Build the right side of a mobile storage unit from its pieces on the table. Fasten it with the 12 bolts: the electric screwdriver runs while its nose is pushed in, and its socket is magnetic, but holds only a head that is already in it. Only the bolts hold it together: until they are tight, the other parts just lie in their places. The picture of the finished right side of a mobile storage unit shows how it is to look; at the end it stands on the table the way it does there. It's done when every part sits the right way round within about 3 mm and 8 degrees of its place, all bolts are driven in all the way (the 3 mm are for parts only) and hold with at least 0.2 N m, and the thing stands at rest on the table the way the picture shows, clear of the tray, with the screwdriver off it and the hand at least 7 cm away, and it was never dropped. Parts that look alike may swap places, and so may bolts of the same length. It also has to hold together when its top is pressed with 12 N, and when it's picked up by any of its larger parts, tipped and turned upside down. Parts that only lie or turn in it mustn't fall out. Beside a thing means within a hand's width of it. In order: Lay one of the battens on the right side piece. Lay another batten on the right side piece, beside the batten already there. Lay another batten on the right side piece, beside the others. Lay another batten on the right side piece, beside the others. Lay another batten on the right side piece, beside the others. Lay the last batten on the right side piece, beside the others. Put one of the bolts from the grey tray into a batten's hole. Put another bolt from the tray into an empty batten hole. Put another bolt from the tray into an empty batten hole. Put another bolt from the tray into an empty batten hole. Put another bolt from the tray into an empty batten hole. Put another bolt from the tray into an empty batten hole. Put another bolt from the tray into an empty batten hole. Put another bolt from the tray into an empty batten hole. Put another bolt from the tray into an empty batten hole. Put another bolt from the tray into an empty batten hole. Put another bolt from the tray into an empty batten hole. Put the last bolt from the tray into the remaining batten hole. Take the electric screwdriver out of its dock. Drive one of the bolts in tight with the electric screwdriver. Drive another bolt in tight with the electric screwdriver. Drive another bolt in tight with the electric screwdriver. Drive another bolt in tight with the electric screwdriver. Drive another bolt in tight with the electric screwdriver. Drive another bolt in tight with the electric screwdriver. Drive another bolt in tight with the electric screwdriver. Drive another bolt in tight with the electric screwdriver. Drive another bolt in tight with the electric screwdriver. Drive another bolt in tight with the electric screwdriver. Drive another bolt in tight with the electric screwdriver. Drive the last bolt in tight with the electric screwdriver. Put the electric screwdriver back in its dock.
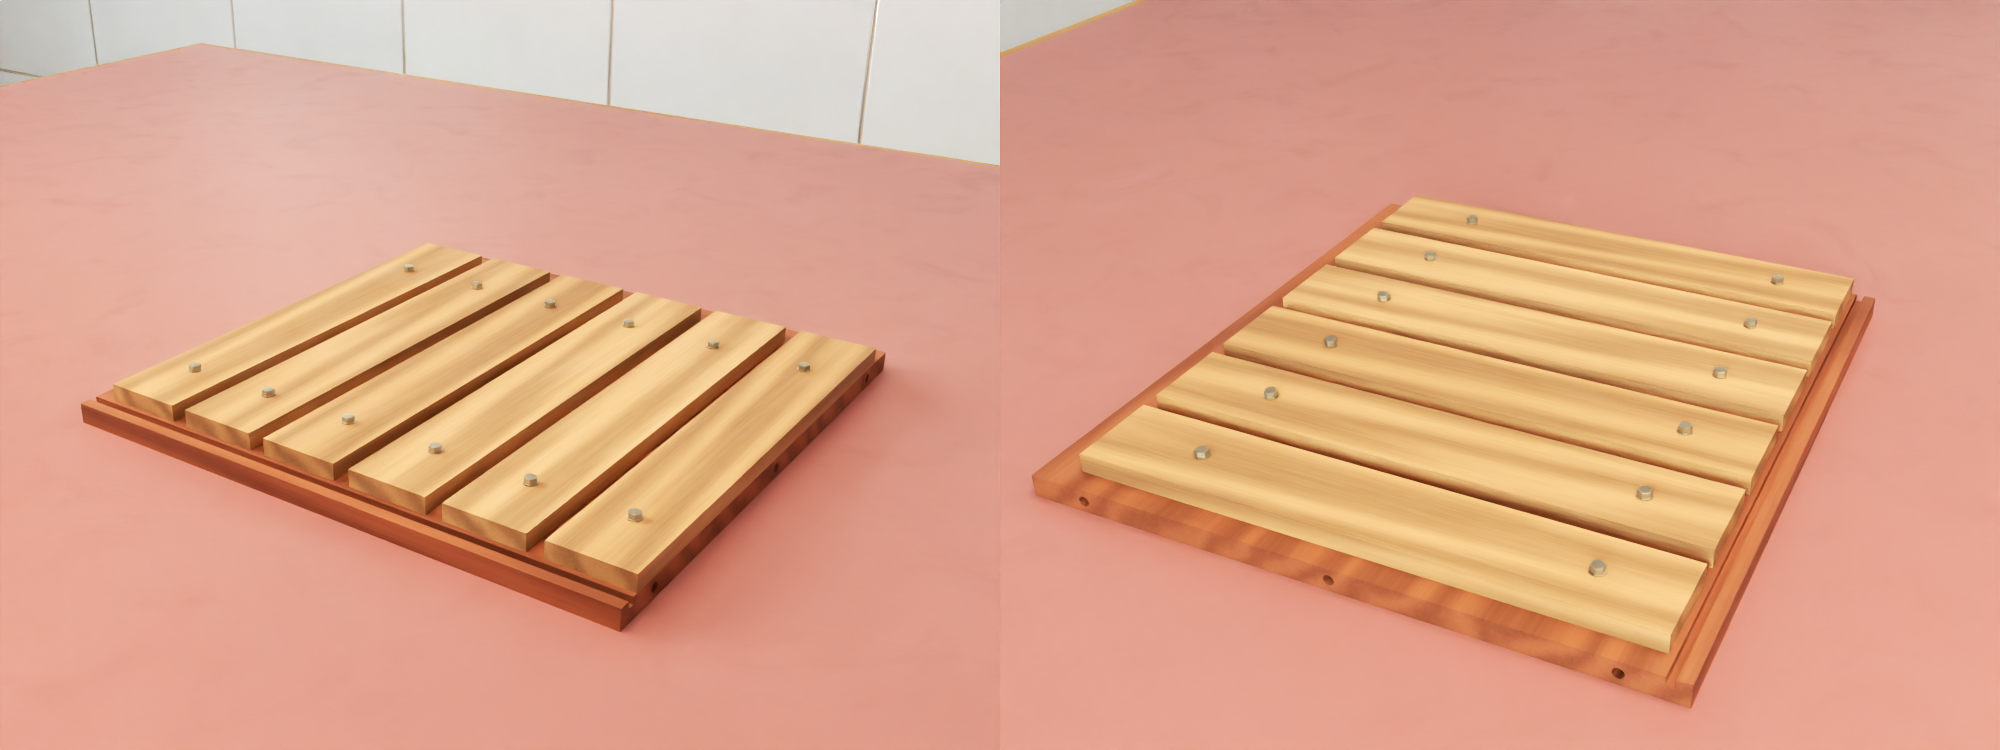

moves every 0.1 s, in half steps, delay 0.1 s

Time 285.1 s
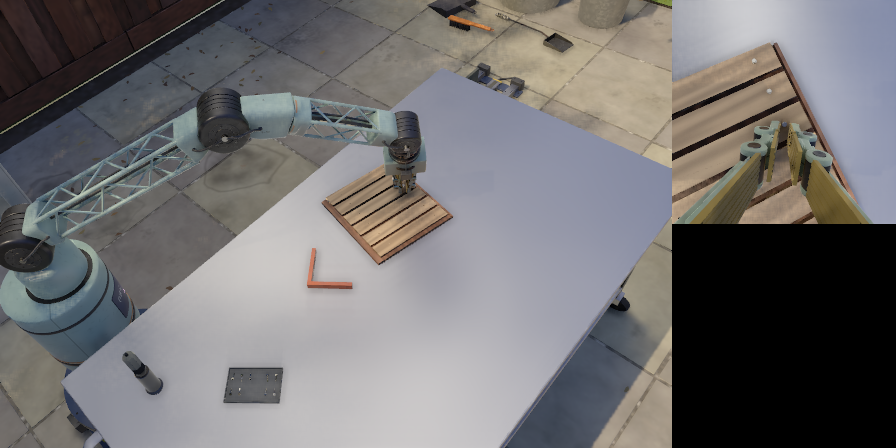C551 R519842562503596529600496503015e410719513

R498498499
R490486488
R480474473496500499500
R464472448489500499500
R449484431484500501510
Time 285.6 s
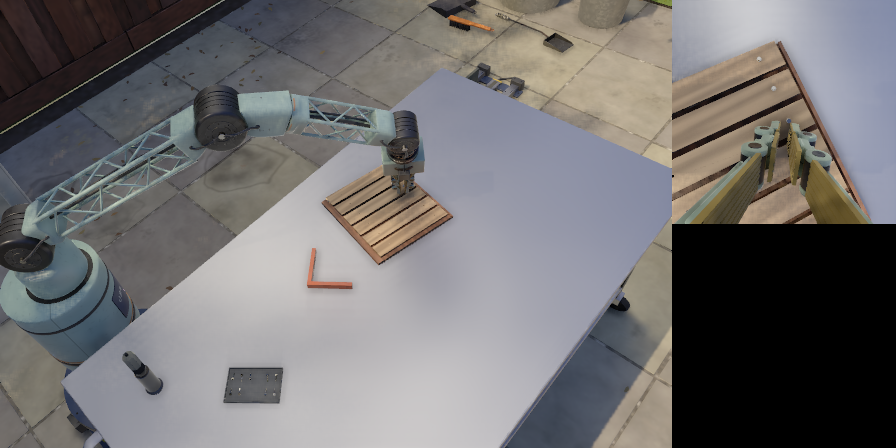C551 R517840560503596528600496503012e408715512

R441492419480500502500
R439492418475500501500
R436496416471500502500
R435500419470500502500
R435502419470498504500
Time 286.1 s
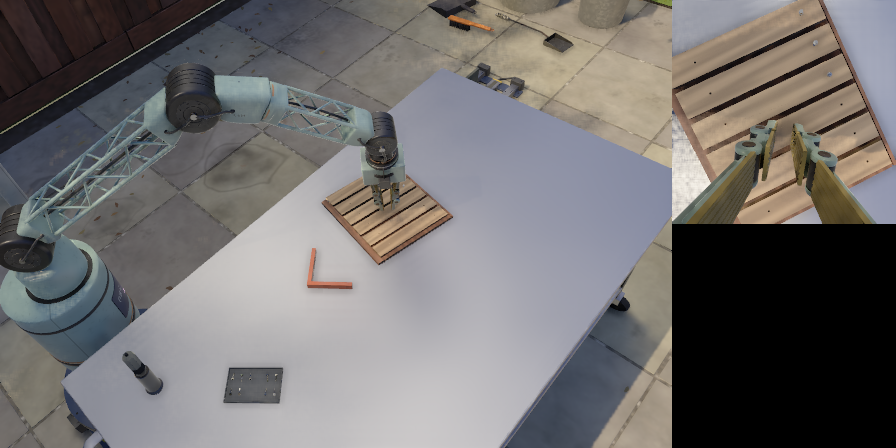C551 R502837540505599513600495503022e398696508

R433498419470498502500
R433498417468500503500
R432500415466500504500
R438504416466500504500
R440504415466500504500
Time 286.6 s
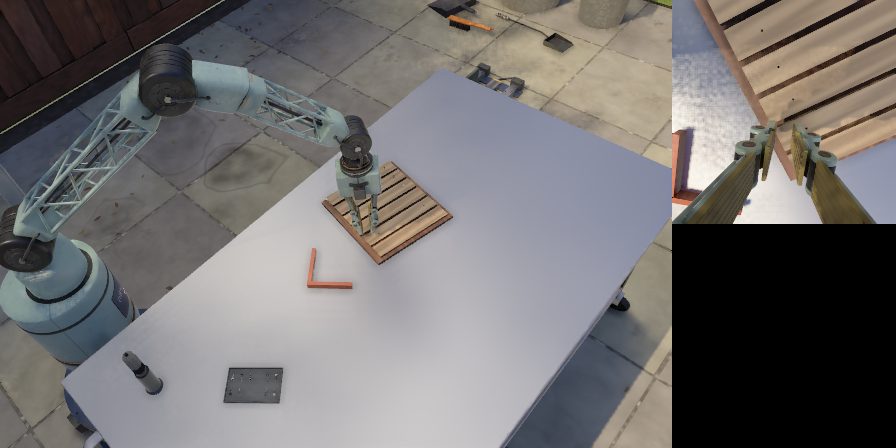C551 R485838518505599490600496504022e389683507

R438502416466500504500
R438502416463500502500
R438498414463500502500
R440500413463502502500
R437500410465502502500
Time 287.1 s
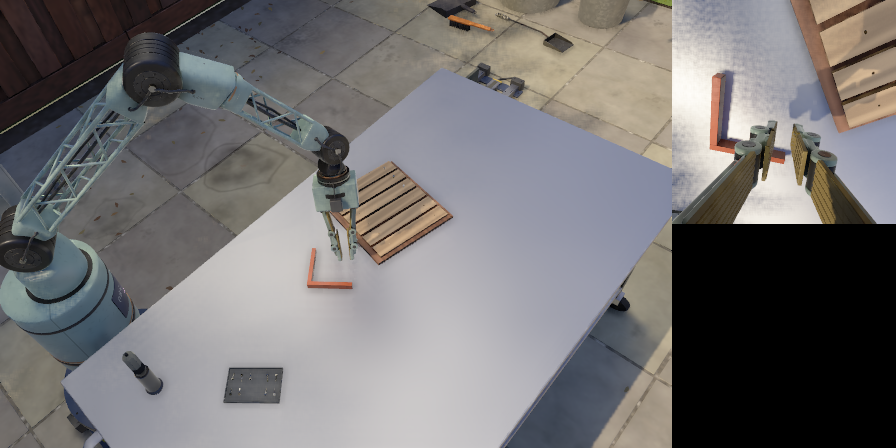C551 R469839495505593464600497506022e383676508

R435500412465500502500
R433502413465500502500
R436504414465502502500
R433504413465502502500
R432502415465502502500
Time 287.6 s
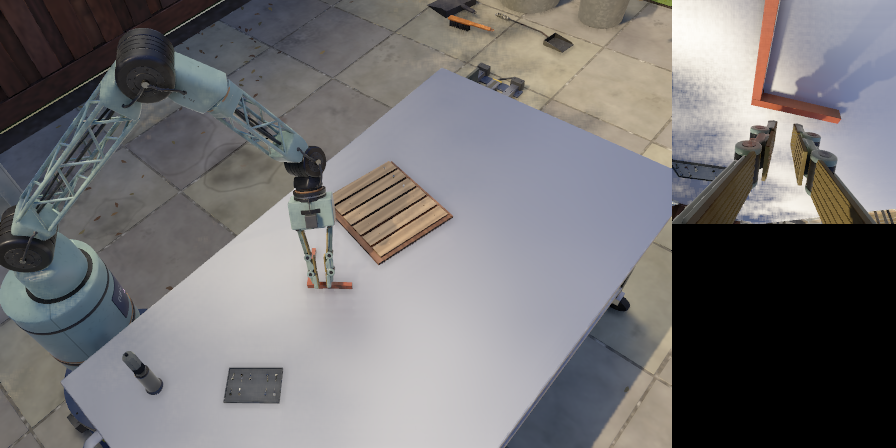C551 R452840472505581441600498506022e381673507

R432502415466502504500
R436502414468502503500
R438500414470502502500
R438498416469502501500
R441500417471500500500
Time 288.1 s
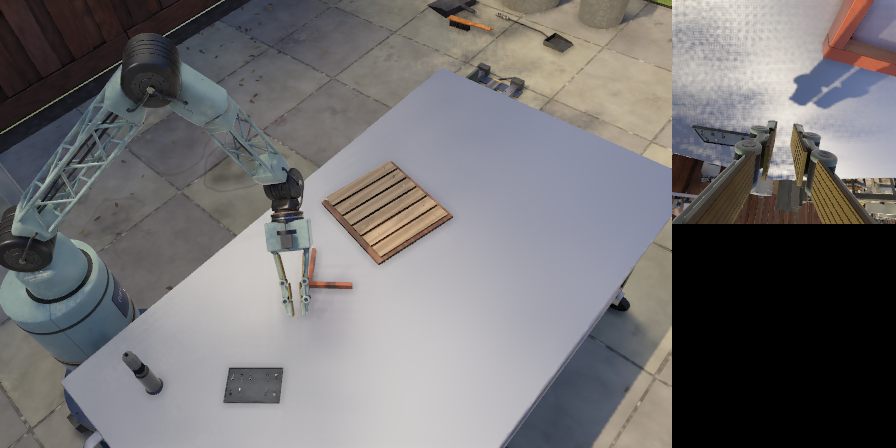C551 R435840449505564423600500506022e384676506

R445504418473500501500
R448506421475502501500
R452508433479502500500
R460516449482502501500
R471522463486502502500
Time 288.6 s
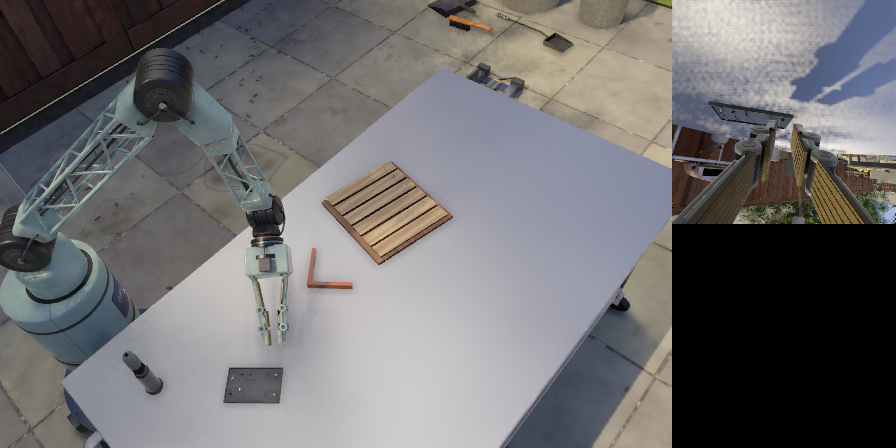C551 R421841429505547412600501506022e390682500

R486518481490502501500
hold
R500500500498500501500
hold
hold
